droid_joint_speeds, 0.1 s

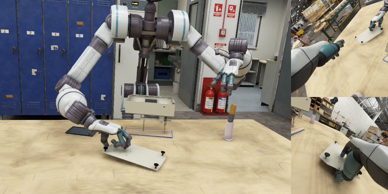R joints 32 35 -19 87 90 -59 -60, 666 -207 17, 8 38 -92, 47 80 37, 23, tips 24 28 133, 25 89 135, 9 54 93. L joints 35 49 -7 124 59 -85 4, 598 302 274, 0 0 -100, -87 50 0, 0, tips 83 -118 99, 33 -101 130, 7 -105 137. Torso joints 517. Base. Camera 1734 -310 532, -95 18 -24, 17 98 6

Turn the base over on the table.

[-0.03, 0.03, 0.02, 0.02, 0.02, -0.01, -0.01, 0.80, 0.000, 0.000, 0.000, 0.000, 0.000, 0.000, 0.000, 0.000, 0.000, 0.00, 0.00, 0.00, 0.01, 0.00, 0.00, 0.00, 1.00, 0.000, 0.000, 0.000, 0.000, 0.000, 0.000, 0.000, 0.000, 0.000, 0.000, 0.000, 0.000, 0.00]
